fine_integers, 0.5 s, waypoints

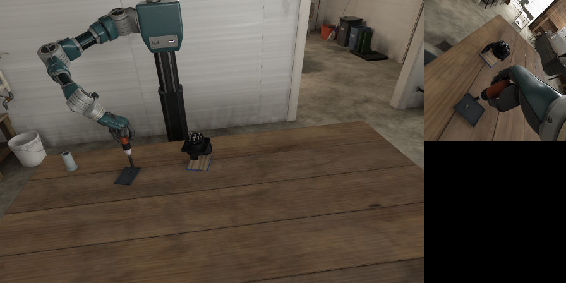R 496 -182 190, -1 2 -100, 1 100 2, 26, tips 15 26 124, 23 67 125, 6 67 125, -10 43 56, -22 42 51. Base. Camera 1442 108 761, -83 7 -56, 12 99 -6
49579,-18239,18960,-174,-31299,-366,2578,1474,2617,12415,2349,6692,12502,552,6698,12508,-1013,4287,5570,-2187,4199,5083,0,0,0

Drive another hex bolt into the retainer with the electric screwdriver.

49570,-20311,17566,-451,-31301,-365,1132,1734,5605,11330,2171,5193,12008,516,5181,11816,-1061,4262,5565,-2146,4204,5103,2,-5,0
